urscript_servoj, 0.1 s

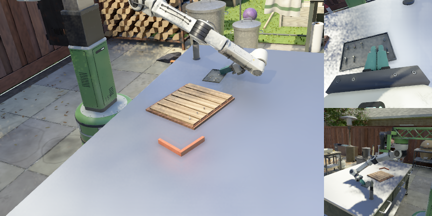R joints 15 72 -128 43 -42 107 -152, 713 112 781, -89 10 -45, 11 99 0, 6. Torso joints 393. Base. Camera 1254 -1514 1559, -44 75 -50, 89 45 -10
servoj([0.2661, 1.2497, -2.2319, 0.7538, -0.7362, 1.8598, -2.6585])
rq_move(237)
set_torso([0.393])
set_base([0.000, 0.000, 0.0000])

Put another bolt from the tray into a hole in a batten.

servoj([0.2721, 1.2524, -2.2312, 0.7682, -0.7410, 1.8469, -2.6539])
rq_move(245)
set_base([0.000, 0.000, 0.0001])
